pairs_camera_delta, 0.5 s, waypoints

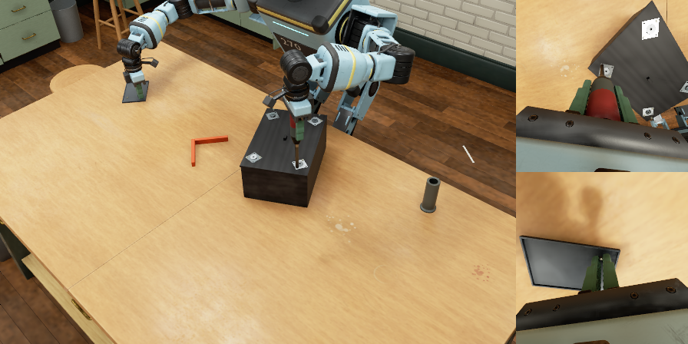R -479 -314 2179, 6 75 66, 42 58 -69, 6. L 111 -115 1513, 6 74 67, -26 -63 73, 36. Base. Camera 1210, -6 -74 -67

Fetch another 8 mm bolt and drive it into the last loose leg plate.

R: position x=-5 y=-6 z=+1 rotation rx=-0.1 ry=+0.0 rz=+0.1 grip=-6 | L: position x=+0 y=+1 z=+1 rotation rx=+0.1 ry=+0.0 rz=+0.0 grip=-35
